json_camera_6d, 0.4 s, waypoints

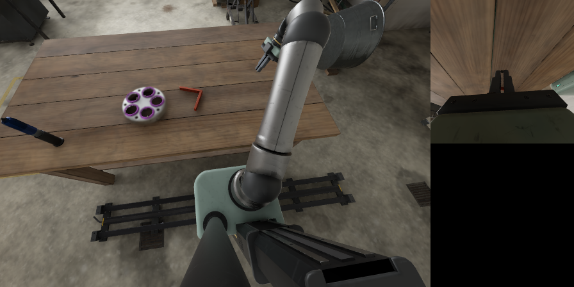R 224 -387 739, -45 51 73, 36 85 -37, 6. Base. Camera 632, 0 -40 -91
{"arm": {"position": [0.224, -0.387, 0.739], "rotation": [0.816, -0.099, 0.570, 0.364, 0.854, -0.371], "gripper": 0.006}, "base": [0.000, 0.000, 0.000]}

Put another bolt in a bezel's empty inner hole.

{"arm": {"position": [0.225, -0.387, 0.740], "rotation": [0.815, -0.099, 0.571, 0.363, 0.854, -0.371], "gripper": 0.000}, "base": [0.000, 0.015, 0.000]}
